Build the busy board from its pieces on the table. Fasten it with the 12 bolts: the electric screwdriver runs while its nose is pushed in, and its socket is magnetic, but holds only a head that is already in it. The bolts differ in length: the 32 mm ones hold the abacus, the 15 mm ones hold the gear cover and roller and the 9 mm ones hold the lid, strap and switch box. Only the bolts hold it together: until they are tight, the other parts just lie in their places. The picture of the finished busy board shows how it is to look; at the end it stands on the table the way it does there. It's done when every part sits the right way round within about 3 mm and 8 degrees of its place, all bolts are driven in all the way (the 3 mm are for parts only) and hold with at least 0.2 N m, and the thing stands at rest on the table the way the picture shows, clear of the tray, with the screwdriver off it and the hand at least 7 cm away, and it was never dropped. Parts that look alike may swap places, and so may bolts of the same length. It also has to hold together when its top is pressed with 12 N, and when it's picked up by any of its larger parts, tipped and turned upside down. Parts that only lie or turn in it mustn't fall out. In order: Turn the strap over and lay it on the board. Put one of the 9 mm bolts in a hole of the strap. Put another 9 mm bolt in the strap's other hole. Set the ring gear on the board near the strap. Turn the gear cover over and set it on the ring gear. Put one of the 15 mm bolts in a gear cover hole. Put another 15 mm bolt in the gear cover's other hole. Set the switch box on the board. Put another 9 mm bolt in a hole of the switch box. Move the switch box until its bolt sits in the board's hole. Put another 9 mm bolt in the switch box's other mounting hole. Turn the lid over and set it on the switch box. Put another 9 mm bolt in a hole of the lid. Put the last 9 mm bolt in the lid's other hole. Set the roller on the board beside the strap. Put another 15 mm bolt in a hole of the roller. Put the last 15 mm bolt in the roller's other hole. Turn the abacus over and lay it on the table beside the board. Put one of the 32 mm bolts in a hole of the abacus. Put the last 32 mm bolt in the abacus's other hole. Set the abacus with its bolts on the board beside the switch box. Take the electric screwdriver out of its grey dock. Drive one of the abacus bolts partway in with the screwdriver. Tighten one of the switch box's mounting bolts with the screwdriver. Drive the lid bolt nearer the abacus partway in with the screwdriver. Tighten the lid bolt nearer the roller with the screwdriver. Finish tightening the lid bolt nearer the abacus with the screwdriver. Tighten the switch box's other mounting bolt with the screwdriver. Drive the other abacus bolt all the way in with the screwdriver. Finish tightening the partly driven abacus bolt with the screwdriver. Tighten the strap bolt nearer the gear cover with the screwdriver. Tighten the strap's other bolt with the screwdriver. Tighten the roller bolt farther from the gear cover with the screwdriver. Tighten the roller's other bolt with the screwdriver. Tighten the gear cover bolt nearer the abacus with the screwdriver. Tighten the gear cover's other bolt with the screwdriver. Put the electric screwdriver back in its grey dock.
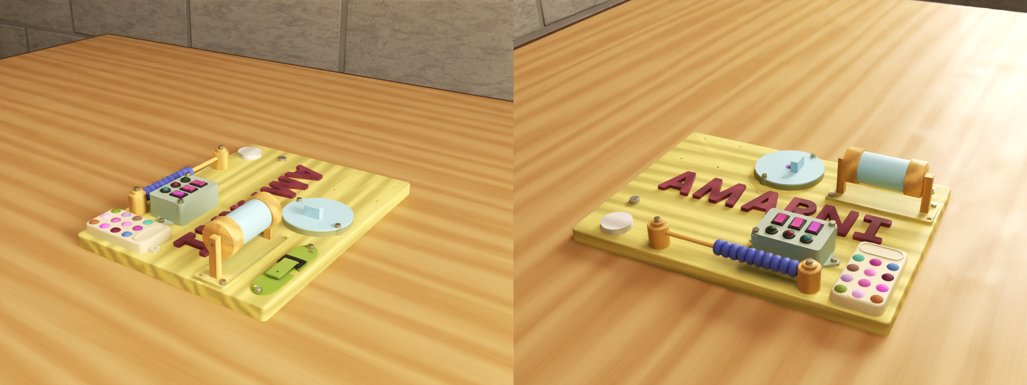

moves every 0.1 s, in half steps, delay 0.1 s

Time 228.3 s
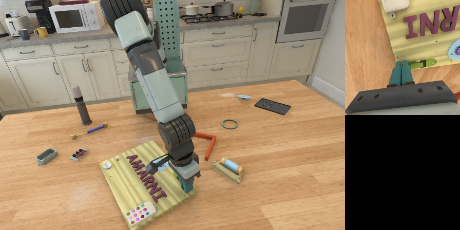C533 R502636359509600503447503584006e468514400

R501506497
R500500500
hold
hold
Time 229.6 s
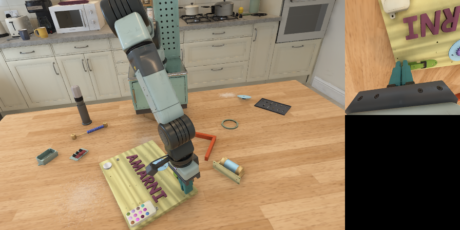C533 R501636359509600503447502584006e468514400

hold
R501502502
hold
R502502504
hold
R499502503
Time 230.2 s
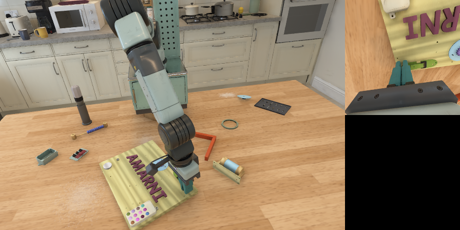C533 R502636359509600502447503585006e468514400

R498502501
R497502499
R499502498
hold
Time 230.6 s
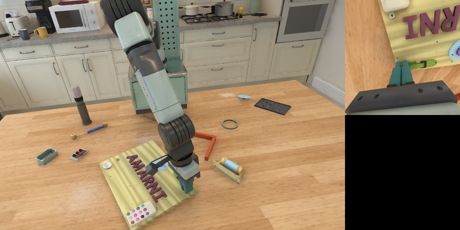C533 R502636359509600503447503584006e468514400

R501502497
hold
R502502499
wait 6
R500504500
hold
R500506500
R500500500
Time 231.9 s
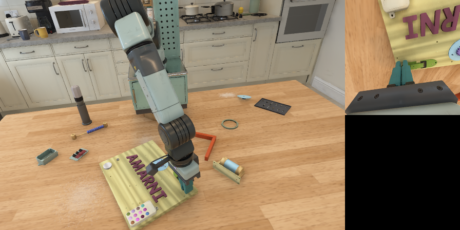C533 R502636359509600503447503584006e468514400

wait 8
R499500498
hold
R501500497
hold
R503500501
